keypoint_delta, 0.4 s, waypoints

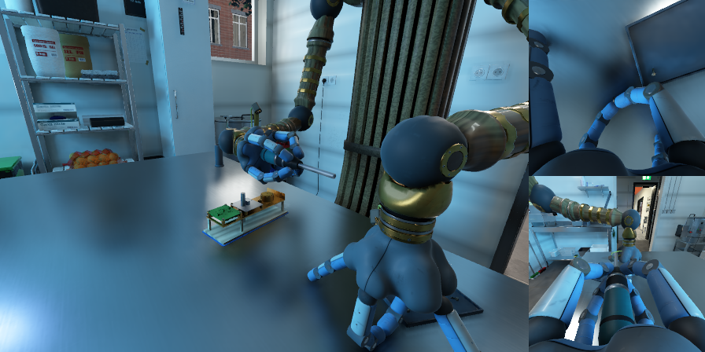R 63 142 528, 58 1 -81, -58 71 -40, 24, tips 0 -21 178, 20 1 178, -2 23 178, -23 -1 178. L 179 342 272, 0 100 1, 82 -1 57, 0, tips 0 9 162, 139 0 164, 0 -9 162, -138 0 164. Base. Camera 345, 0 32 95, 100 -1 0

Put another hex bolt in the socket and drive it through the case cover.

R500499500492511494509490506t500529481i462499472m502461470r538501472 L500500500509500507491500494t500507501i507500494m500494501r492500493 B500500500
